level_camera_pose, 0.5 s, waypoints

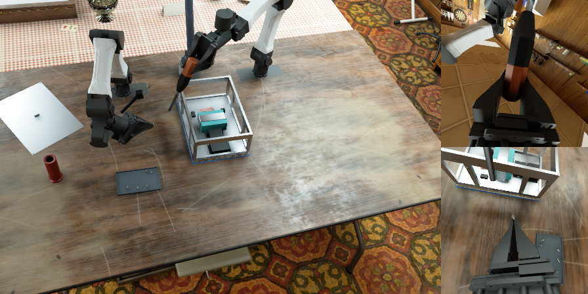R -138 1185 1033, 72 67 19, 47 -27 -84, 2. L -15 1006 1135, -58 -3 -81, 80 17 -58, 34. Camera 2071, 7 78 63, 100 -9 0
R466796508572567519547473416002 L496751534442497419580517442034

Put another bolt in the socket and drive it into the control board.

R470802516578559520533487407000 L490757529446493416582519446024
